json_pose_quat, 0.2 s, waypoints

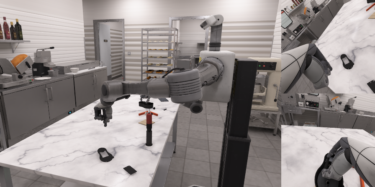R 561 -271 957, 22 38 -90, 89 -45 3, 25, tips 14 22 134, 16 78 136, 7 48 72, -11 45 64. L 563 421 1029, 0 0 -100, -82 57 0, 0, tips 22 -47 87, 19 -51 134, 7 -47 80, -11 -43 71. Base. Camera 117 1246 1424, 29 -93 -24, -95 -30 0
{"right": {"position": [0.561, -0.271, 0.957], "rotation": [0.105, -0.829, -0.513, -0.197], "gripper": 0.025, "thumb": [0.014, 0.022, 0.134], "index": [0.016, 0.078, 0.136], "middle": [0.007, 0.048, 0.072], "ring": [-0.011, 0.045, 0.064]}, "left": {"position": [0.563, 0.421, 1.029], "rotation": [0.002, -0.465, 0.885, -0.001], "gripper": 0.000, "thumb": [0.022, -0.047, 0.087], "index": [0.019, -0.051, 0.134], "middle": [0.007, -0.047, 0.080], "ring": [-0.011, -0.043, 0.071]}, "base": [0.000, 0.000, 0.000]}

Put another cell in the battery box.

{"right": {"position": [0.558, -0.274, 0.957], "rotation": [0.173, -0.807, -0.519, -0.223], "gripper": 0.010, "thumb": [0.014, 0.028, 0.133], "index": [0.017, 0.073, 0.135], "middle": [0.007, 0.047, 0.072], "ring": [-0.011, 0.044, 0.065]}, "left": {"rotation": [0.002, -0.465, 0.885, 0.000], "thumb": [0.023, -0.048, 0.087], "index": [0.018, -0.052, 0.135]}}
